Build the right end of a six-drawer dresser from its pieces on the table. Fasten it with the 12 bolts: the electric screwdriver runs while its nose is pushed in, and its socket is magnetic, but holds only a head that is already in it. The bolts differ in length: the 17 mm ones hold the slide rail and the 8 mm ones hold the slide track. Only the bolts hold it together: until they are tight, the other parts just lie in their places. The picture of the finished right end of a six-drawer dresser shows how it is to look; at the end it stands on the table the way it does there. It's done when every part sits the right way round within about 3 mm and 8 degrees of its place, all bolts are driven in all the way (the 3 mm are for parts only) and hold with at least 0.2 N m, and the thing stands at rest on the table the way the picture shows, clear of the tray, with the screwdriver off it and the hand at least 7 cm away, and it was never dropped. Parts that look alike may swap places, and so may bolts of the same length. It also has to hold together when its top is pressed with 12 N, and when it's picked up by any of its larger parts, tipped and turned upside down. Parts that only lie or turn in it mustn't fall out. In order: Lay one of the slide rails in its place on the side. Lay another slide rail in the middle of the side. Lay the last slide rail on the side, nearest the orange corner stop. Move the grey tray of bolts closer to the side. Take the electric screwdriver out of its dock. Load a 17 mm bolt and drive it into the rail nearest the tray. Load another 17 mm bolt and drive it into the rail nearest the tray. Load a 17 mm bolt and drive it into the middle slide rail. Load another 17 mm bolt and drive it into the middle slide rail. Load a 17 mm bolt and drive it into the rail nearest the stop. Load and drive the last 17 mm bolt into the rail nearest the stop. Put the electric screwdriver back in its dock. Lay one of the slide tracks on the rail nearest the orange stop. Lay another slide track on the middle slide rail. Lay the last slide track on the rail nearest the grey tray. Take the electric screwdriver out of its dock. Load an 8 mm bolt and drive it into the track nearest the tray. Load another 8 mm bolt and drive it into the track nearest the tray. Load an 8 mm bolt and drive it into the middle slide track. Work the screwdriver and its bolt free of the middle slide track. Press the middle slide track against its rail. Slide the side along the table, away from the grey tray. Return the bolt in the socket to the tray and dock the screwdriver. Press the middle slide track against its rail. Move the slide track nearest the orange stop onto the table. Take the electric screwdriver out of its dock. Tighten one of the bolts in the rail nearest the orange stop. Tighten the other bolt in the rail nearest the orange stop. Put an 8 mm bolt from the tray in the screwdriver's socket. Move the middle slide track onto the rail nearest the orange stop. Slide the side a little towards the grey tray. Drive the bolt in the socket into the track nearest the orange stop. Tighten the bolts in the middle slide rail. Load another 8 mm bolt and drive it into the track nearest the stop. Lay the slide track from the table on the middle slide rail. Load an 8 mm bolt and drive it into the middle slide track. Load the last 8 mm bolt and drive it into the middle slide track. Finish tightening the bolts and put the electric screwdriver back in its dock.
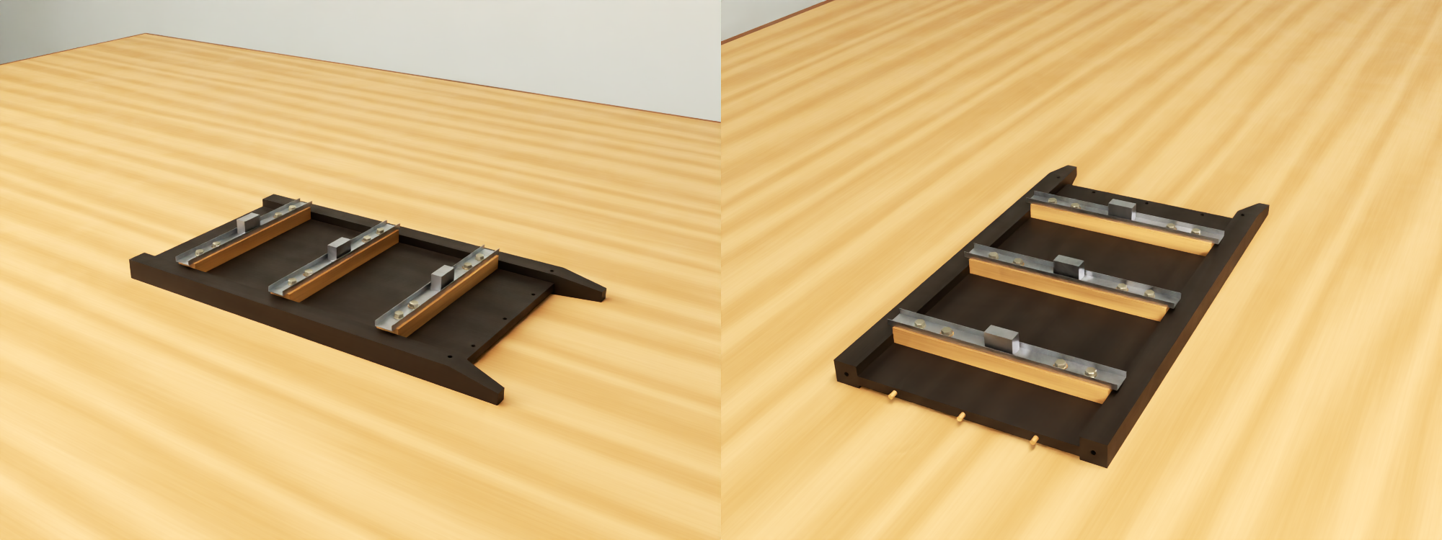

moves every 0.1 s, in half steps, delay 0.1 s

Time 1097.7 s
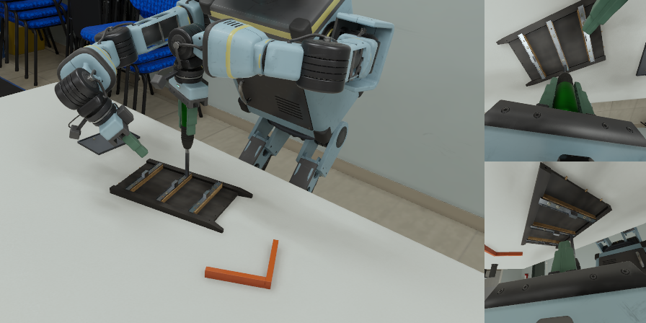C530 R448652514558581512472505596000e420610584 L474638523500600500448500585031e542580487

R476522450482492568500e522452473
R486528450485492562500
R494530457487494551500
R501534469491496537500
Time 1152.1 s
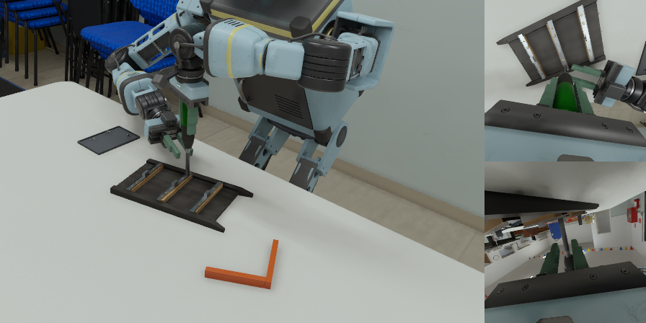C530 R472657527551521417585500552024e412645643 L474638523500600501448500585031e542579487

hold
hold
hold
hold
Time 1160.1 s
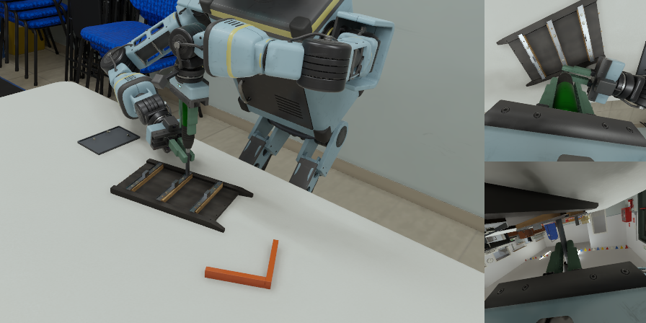C530 R475657522556521420582499557009e411642636 L474638523500600501448500585031e542579487

R502500503500486503500e479466483
R500500500500484503500e494488489
R501500502500476503500
R501500502498468501500
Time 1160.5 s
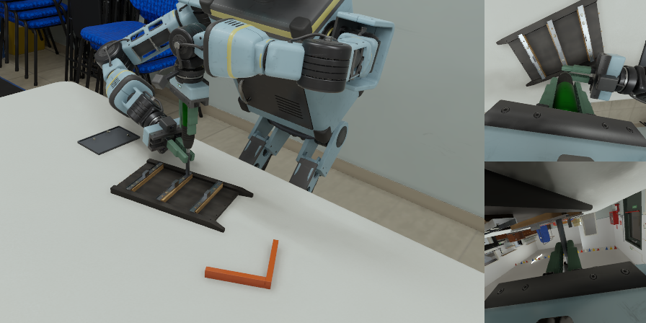C530 R476657523565521427575499566010e407637632 L474638523500600501448499585031e542579487

R502498503498464501500
R502498503498464501500
R502498503498464501500
R502498503498464501500
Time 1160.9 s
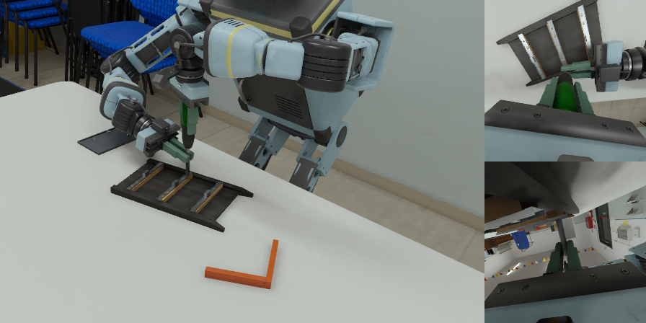C530 R476657523582521447555498584009e412643629 L474638524500600501448499585031e542579487

R502496503497464502500
R504496502498464501500
R502498503497464500500
R502498503497464500500
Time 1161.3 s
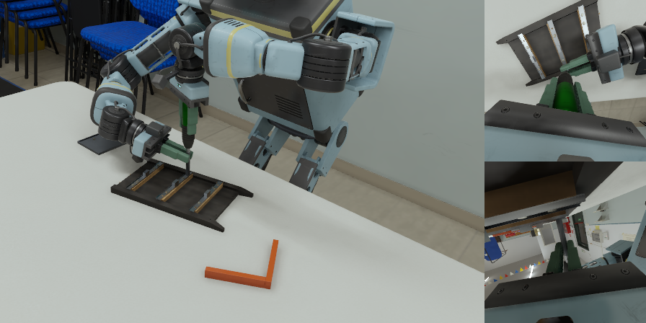C530 R476657524593521471530499595010e415643618 L474638524500600501448499585031e542579487

R502498503498462501500
R502500503498464501500
R501500502496464501500
R502500503497464500500
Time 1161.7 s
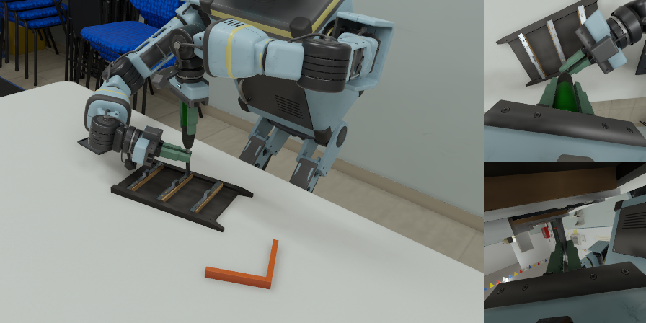C530 R476657524598520497504499600010e419640605 L474638524500600501448499585031e542579487

R501500502498464501500e528466432
R500498503498470501500
hold
R501500502497496500514 L499500498
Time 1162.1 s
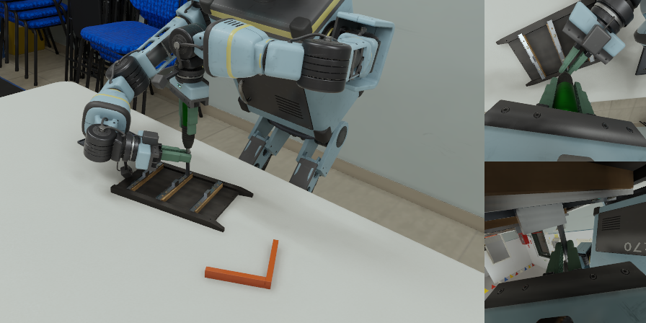C530 R476657525596520520480499598009e425634591 L474638524500600501448499585031e542579487

R501500502497500500510
R500502500498500501500
hold
hold
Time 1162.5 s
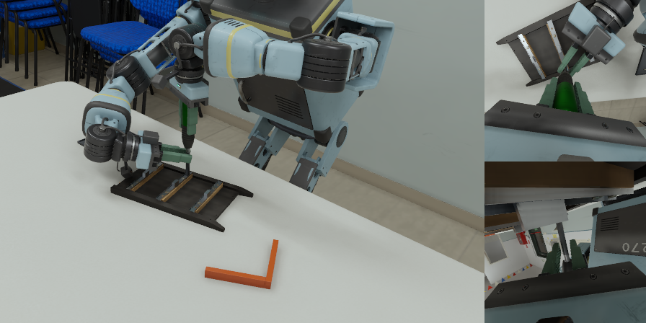C530 R476657525596520520480500598019e426633590 L474638524500600501448499585031e542579487

hold
hold
hold
hold
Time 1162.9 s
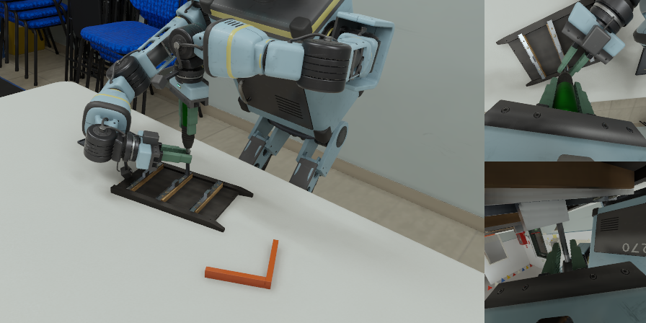C530 R476657525596520520480500598019e426633590 L474638524500600501448499585031e542579487

hold
hold
hold
hold
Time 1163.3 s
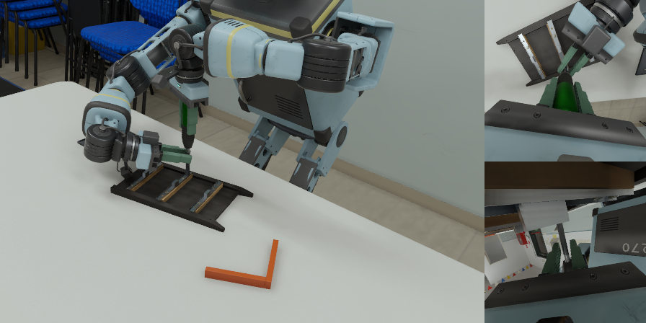C530 R476657525596520520480500598019e426633590 L474638524500600501448499585031e542579487

hold
hold
hold
hold
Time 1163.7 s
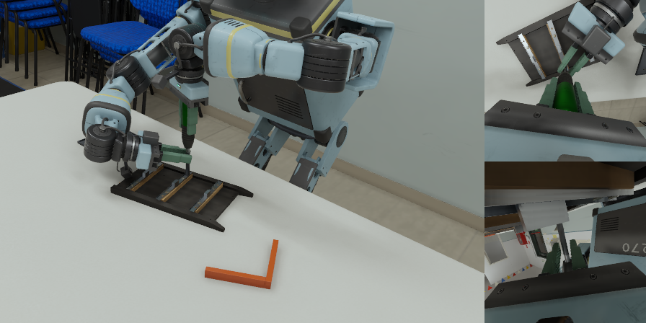C530 R476657525596520520480500598019e426633590 L474638524500600501448499585031e542579487

hold
hold
hold
hold
